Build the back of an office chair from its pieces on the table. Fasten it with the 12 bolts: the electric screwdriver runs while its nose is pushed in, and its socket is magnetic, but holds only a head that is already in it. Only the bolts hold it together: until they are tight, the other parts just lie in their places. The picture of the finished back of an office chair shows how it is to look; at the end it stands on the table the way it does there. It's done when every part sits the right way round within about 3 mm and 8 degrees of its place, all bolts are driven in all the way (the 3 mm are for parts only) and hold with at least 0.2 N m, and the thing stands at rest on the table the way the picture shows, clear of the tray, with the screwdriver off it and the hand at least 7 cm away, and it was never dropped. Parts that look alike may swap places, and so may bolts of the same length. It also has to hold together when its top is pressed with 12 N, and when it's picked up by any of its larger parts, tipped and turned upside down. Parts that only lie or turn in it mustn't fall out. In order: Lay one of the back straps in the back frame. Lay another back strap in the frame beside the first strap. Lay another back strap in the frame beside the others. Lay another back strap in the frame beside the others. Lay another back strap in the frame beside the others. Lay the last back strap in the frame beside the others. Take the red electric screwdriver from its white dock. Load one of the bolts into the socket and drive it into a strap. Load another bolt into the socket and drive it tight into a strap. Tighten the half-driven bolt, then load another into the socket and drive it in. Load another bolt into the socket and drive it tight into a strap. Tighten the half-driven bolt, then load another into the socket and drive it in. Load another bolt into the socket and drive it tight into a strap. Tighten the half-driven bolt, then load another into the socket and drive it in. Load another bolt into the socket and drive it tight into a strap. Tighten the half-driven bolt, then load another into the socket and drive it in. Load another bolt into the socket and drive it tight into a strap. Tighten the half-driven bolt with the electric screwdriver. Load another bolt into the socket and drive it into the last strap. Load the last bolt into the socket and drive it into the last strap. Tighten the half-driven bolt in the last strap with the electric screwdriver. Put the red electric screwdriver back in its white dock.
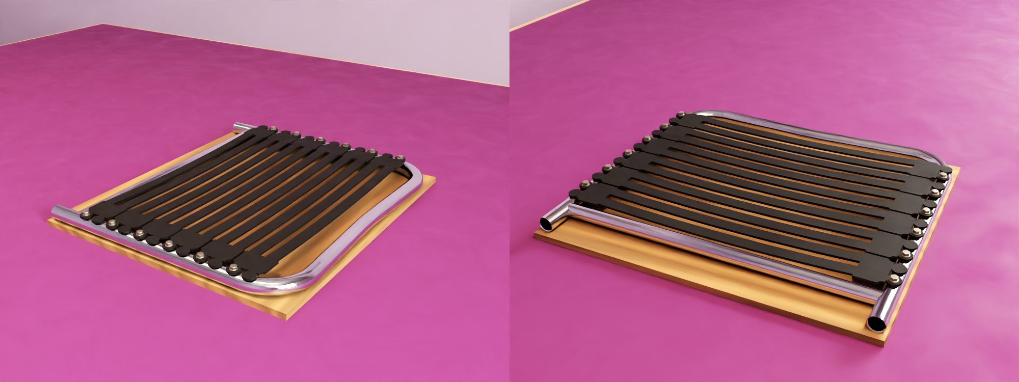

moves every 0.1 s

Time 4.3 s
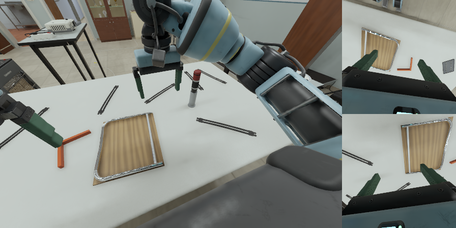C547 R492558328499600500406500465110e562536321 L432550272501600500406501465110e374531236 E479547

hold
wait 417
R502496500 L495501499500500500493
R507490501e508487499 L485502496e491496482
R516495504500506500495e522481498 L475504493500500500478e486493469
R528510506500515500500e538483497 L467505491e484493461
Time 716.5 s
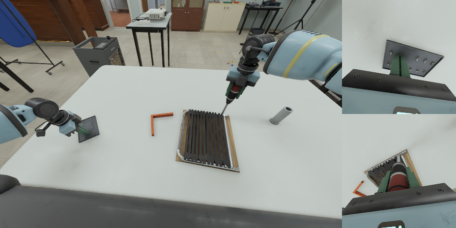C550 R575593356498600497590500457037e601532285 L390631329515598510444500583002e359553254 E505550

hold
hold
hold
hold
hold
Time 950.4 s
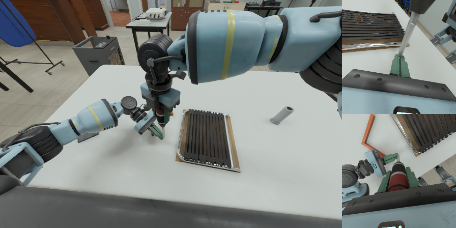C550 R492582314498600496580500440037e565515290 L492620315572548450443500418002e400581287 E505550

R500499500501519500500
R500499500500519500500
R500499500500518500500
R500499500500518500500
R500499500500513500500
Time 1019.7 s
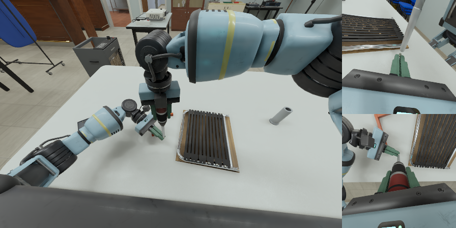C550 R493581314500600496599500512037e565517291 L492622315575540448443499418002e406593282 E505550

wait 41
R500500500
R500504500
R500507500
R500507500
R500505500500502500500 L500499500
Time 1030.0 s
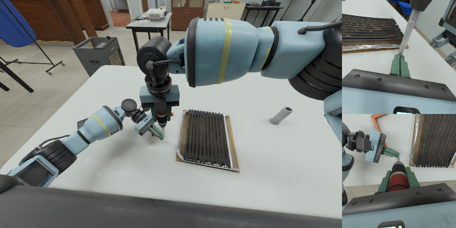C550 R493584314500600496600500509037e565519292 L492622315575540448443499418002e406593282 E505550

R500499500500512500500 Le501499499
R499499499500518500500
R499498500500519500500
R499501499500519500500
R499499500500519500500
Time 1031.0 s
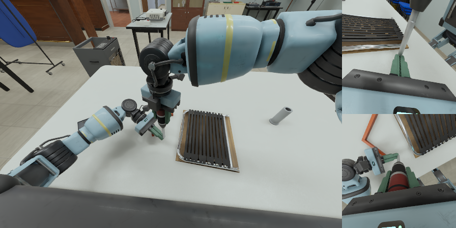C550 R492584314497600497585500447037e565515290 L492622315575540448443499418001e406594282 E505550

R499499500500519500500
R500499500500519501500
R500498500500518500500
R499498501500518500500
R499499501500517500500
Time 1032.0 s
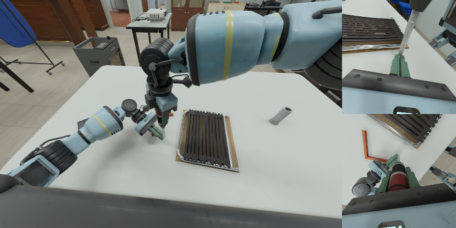C550 R492584315496600498553500415037e565512289 L492622315575540448443499418002e406594282 E505550

hold
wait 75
R500496500
R500493500
R500491500
R500491500
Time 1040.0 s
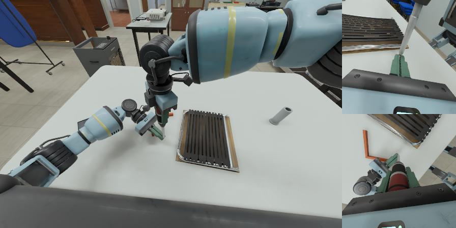C550 R492582315496600498554500416037e565512289 L492622315575540448443499418002e406594282 E505550

R500493500500495500500
R501496500500487500500
R501499499500482500500
R500499499500481500500
R500499499500481500500
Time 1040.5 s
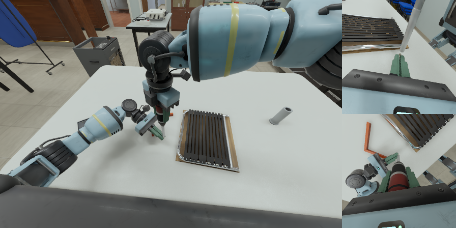C550 R492581314496600497572500430037e565513289 L492622315575540448443499418002e406594282 E505550

R501499500500481500500
R501499500500482500500
R500498500501482500500
R500499499501481500500
R500499499500481500500
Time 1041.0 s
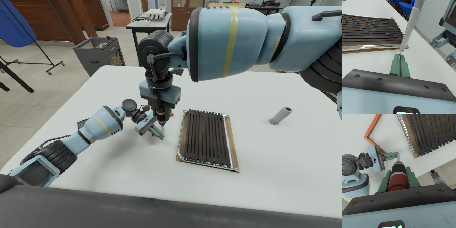C550 R492581314498600497591501459037e566515290 L492622315575540448443499418002e406594282 E505550

R501499500500481500500
R501498500500482500500
R501499500500482500500
R500499500500481500500
R500499500500481500500
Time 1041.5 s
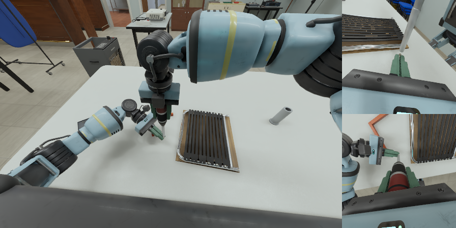C550 R493581314499600496600501494037e566517291 L492622315575540448443499418002e406594282 E505550

R500499500500482500500
R500499500500487500500
hold
hold
hold
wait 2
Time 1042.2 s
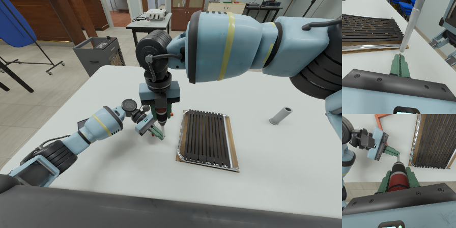C550 R493581314500600496599501512037e565519291 L492622315575540448443499418002e406594282 E505550

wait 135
R500498500
R500495500 L500498500499500499500
R500491500 L500495500498500497500
R500487500 L501491499497500495500
R500484500 L501488499496500494500
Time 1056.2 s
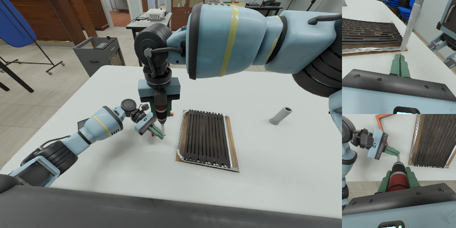C550 R493577314500600496599501512037e565517291 L492620315577534447443499418002e406594281 E505550

R500481499 L500486499495500493500
R500480499 L500485499495500492500
R500479500 L501484500495500492500
R500480500 L501483499494500492500
R500482500 L501483499494500492500
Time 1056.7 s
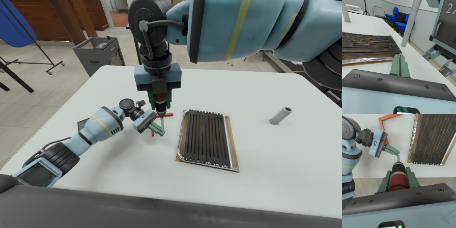C550 R493567314500600496599501512037e565513289 L493611315581518444443499418002e407596281 E505550

R500486500 L501485499495500493500
R500489500 L501486499496500493500
R500493500 L500489499496500494500
R500496500 L500493499497500496500
L501496500
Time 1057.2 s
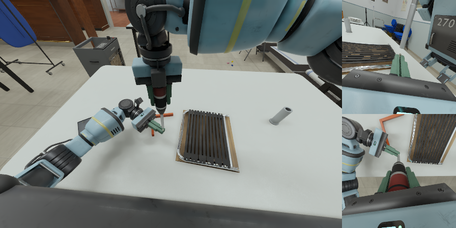C550 R493563314500600496599501512037e565511289 L493605315582506443443499418002e408597280 E505550

hold
L500499500
hold
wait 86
L500500500501500501500
L500500500502500503500
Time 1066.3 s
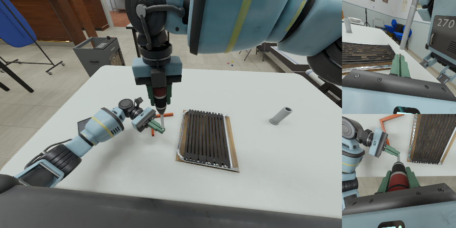C550 R493563314500600496599501512037e565511289 L493605315582506443443499418002e408597280 E505550

L500500501503500505500
L499500501505500507500
L499500500505500507500
L499500500504500506500
L500500500503500504500
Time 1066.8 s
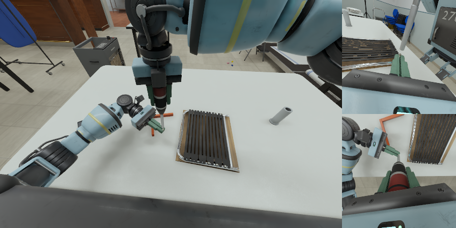C550 R493563314500600496599501512037e565511289 L493605315581519444443499418002e406594281 E505550

L500500500
hold
hold
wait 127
R500503499
R501508499
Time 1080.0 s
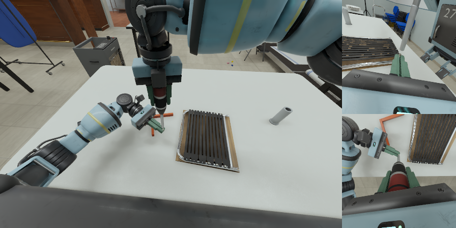C550 R493564314500600496599501512037e565511289 L493605315580521445443500418002e405594281 E505550

R501510500e501501500
R501507500 L500499500e499497502
R500502500500505500500
R500500500500513500500
R499501500500518500500
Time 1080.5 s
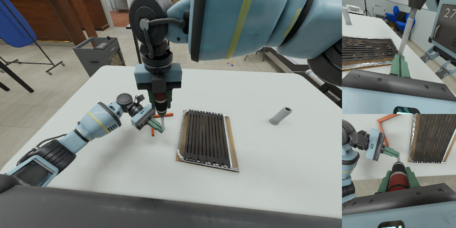C550 R493567314499600496600501503037e565511289 L493605315580521445443500418002e405593282 E505550

R499499500500519500500
R499499500500519500500
R499499499500519500500
R499499499500519500500
R500499500500519500500
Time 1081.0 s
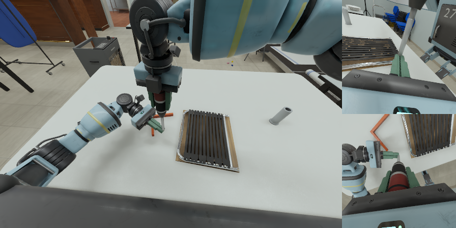C550 R492567314498600496595501468037e565509288 L493605315580521444443500418001e405593282 E505550

R500499500500518500500
R500499500500518500500
R499499500500519500500 L500500500
R499499500500519500500
R499499500500519500500
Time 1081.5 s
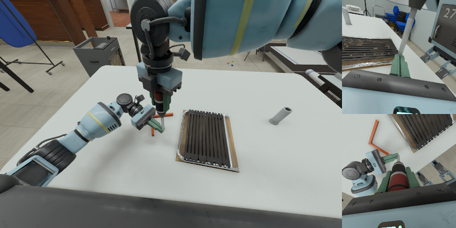C550 R492567314497600497578501437037e565507287 L493605315580521445443500418002e405593282 E505550

R500499500500519500500
R500499500500518500500
R500499500500518500500
R500499500500513500500
hold
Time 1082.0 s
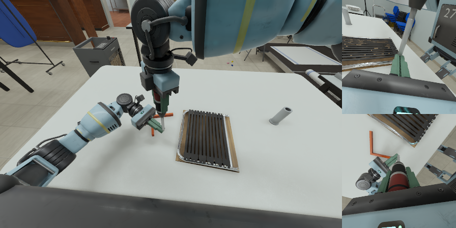C550 R492567314496600498554501416037e565504286 L493605315580521445443500418002e405593282 E505550

R500499500500501500500
hold
hold
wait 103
L500500500500500500514
L500500500500500500508
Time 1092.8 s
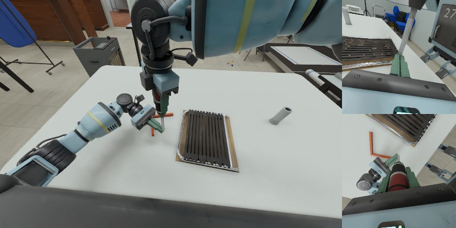C550 R492567314496600498553501415037e565504286 L493605315580521445443500418004e405593282 E505550

hold
hold
R500498500
R500493499
R502488501 L498501500
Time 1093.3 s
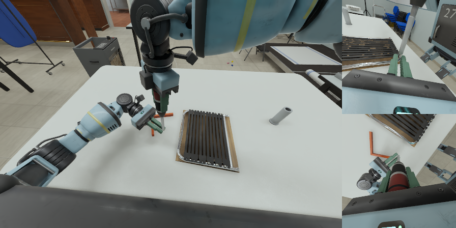C550 R492566314496600498553501416037e565504286 L493605315580521445443500418009e405593282 E505550

R509491507 L488502500
R519498513500499500500 L476503502
R531506521500496500500 L464505504
R539511526500493500500 L456506505
R542514528500490500500 L451506504
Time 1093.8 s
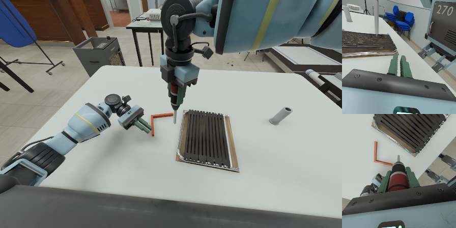C550 R507568324496600498560501420037e574507286 L475607317581521445444500417009e398592279 E505550

R543514529500488499500 L449507504501503502500
R543514529500488499500 L447509503505512506500
R542513528500488500500 L448510502509520511500e497473519
R537512526500488500500 L455510501513524513500e498466524
R531510522500489500500 L461508501515526512500e500465522
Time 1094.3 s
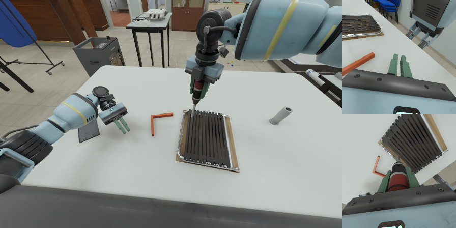C550 R528576339497600497576500435037e585516287 L449612318558542430422501437009e393581283 E505550

R530510521500490500500 L462508501516528512500e500463520
R535511524501490500500 L459509503520532512500e497462516
R540513527501489500500 L456510505525535510500e491462509
R542513529500488500500 L457509507527537506500e484461502
R540513528500490499500 L458509508527538503500e478462494
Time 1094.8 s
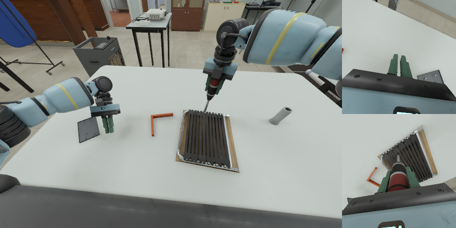C550 R549583353497600496588500452037e589523288 L426617321504577437400501495009e389561290 E505550

R533514523500493499500 L461509508527537500500
R524512517501495500500 L463507509527537495500
R513512509501497500500 L463508510526537491500
R504508503 L464507510525537488500
L465506510523537485500
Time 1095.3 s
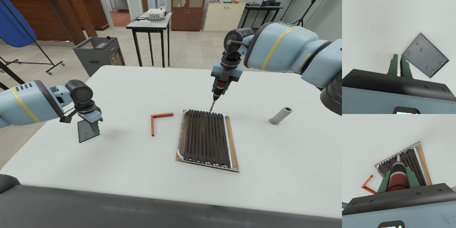C550 R558589359498600497591500458037e588529289 L407622326490599486421501561009e371552274 E505550

R499500500 L465506509520536482500
L464507507515533482500
L467508506511526484500
L477510504507516490500
L487510502504508495500
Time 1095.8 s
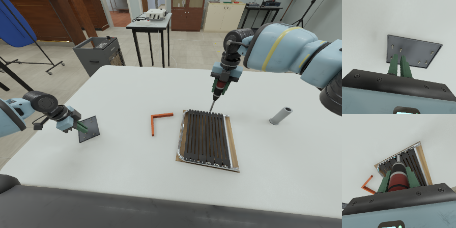C550 R558589359498600497591500458037e588530290 L391626329515599507456500590009e360551255 E505550

L495506501
hold
hold
hold
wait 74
L501501500500499500500
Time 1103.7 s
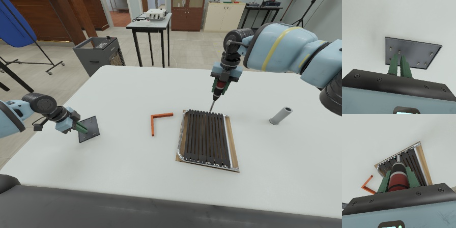C550 R558589359498600497591500458037e588530290 L390627330516598508457500590009e359551255 E505550

R501499500 L502504500500496500500
R501500500 L502507500500494500500
R501501500 L502507500500494500500
L501507500500495500500
R500500499 L500508500
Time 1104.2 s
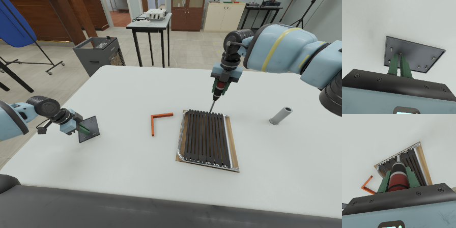C550 R558590359498600497591500458037e588530290 L391631330515598509449500586009e360552255 E505550

R500501499 L500507500
R500501500 L500504500
R500501500
hold
hold
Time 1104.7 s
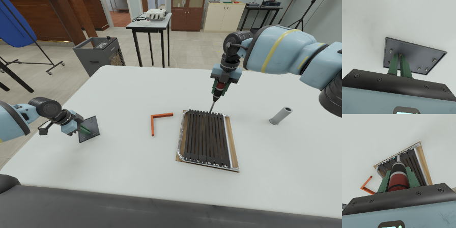C550 R558591359498600497591500458037e589530290 L391632330515598509449500586009e360552256 E505550

L500501500500500500491
hold
hold
R499499500
hold
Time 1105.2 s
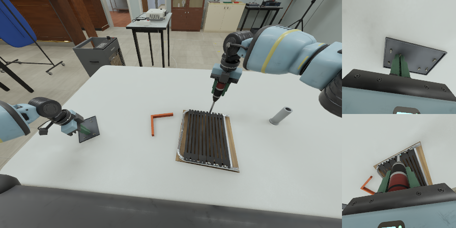C550 R558591359498600497591500458037e589530290 L391632330515598509449500586002e360552256 E505550

hold
R500499500
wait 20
R500500500
R500501500
R500503500
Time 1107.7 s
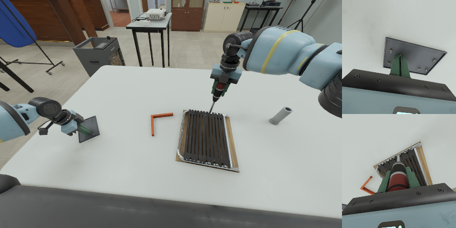C550 R558592359498600497591500458037e589531290 L391632330515598509449500586002e360552256 E505550

R500503500
R500504500
R500504500
R500504500
hold
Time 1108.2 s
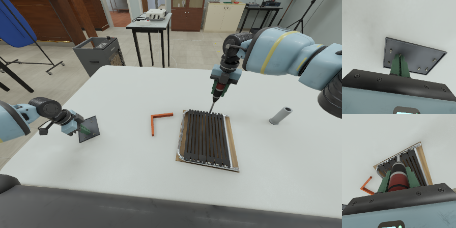C550 R558592359498600497591500458037e589531290 L391632330515598509449500586002e360553256 E505550

hold
hold
hold
hold
hold
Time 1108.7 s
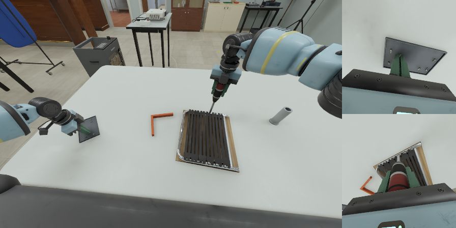C550 R558592359498600497591500458037e589531290 L391632330515598509449500586002e360552256 E505550

hold
R500502500
R500501500
R500500500
hold
hold
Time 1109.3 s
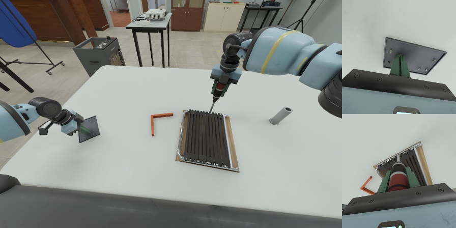C550 R558592359498600497591500458037e589531290 L391632330515598509449500586002e360552256 E505550

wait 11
R500502500
R500503500
R500503500
R500503500
R500504500
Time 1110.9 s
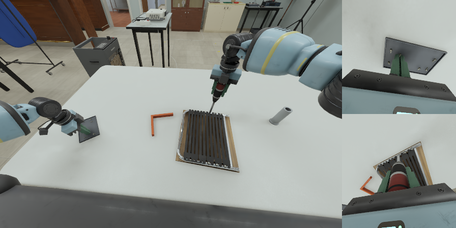C550 R558592359498600497591500458037e589531290 L391632330515598509449500586002e360553256 E505550

hold
hold
hold
hold
hold
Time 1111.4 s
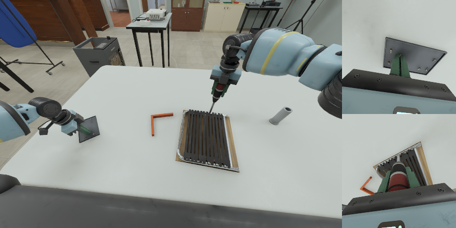C550 R558593359498600497591500458037e589531290 L391632330515598509449500586002e360552256 E505550

hold
R500501500
R500500500
R500499500
hold
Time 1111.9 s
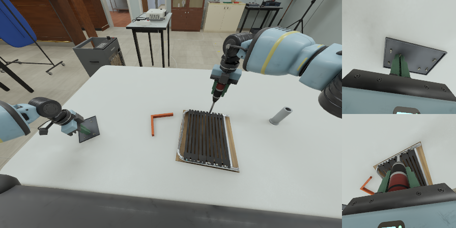C550 R558592359498600497591500458037e589531290 L391632330515598509449500586002e360552256 E505550

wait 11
R500501500
R500502500
R500503500
R500504500
R500504500
hold
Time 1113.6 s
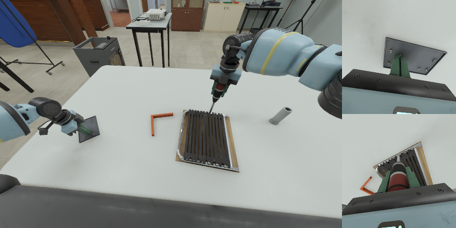C550 R558593359498600497591500458037e589531290 L391632330515598509449500586002e360553256 E505550

hold
R500503500
hold
hold
R500503500
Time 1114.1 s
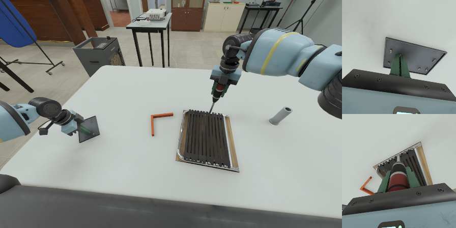C550 R558593359498600497591500458037e589531290 L391632330515598509449500586002e360552256 E505550

hold
hold
R500503500
hold
hold
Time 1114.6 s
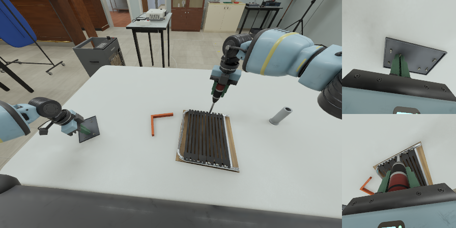C550 R558593359498600497591500458037e589531290 L391632330515598509449500586002e360552256 E505550

R500503500
hold
hold
R500503500
hold
